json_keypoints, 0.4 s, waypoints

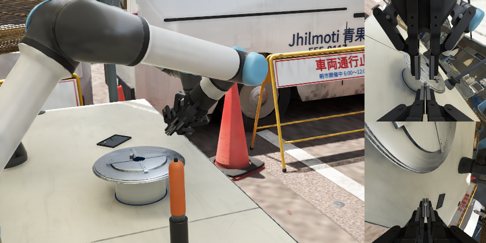R 598 112 160, -47 53 -71, -61 38 69, 15. L 581 152 124, -64 -75 -16, -62 38 69, 2. Camera 213 -1107 557, 29 91 -30, 95 -32 -4
{"right": {"points": [653.6, 47.8, 245.0, 608.2, 104.9, 148.1, 586.9, 118.1, 172.2]}, "left": {"points": [656.9, 242.6, 142.9, 573.9, 156.1, 131.2, 587.2, 147.9, 116.5]}}

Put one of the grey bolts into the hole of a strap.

{"right": {"points": [643.7, 55.8, 232.3, 598.3, 112.8, 135.3, 577.0, 126.1, 159.3]}, "left": {"points": [656.9, 242.7, 142.9, 574.3, 155.9, 130.7, 586.7, 148.3, 117.0]}}
